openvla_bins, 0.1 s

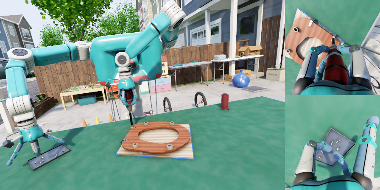R -427 243 617, 14 96 26, -58 -14 81, 9, tips 0 -11 111, 94 0 111, 0 11 111, -96 0 109. L -69 40 751, 10 96 26, -92 -1 40, 28, tips 0 23 122, 17 0 122, 0 -18 123, -24 0 122. Base. Camera 382, -12 -96 -25

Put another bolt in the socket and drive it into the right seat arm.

128 128 128 128 128 128 19 128 128 128 128 128 128 128 128 128 128 128 128 128 129 128 128 128 128 26 128 128 128 128 128 128 128 128 128 128 128 128 128 128 128
